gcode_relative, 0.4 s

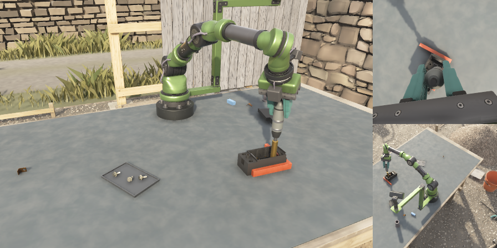R 524 129 189, -24 37 -90, 82 57 1, 31. Camera 1104 -386 493, -84 33 -43, 37 93 -1

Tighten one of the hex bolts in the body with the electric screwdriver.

G91 G1 X0.4 Y0.2 Z-4.8 A0.0 B0.0 C0.0 S0.4
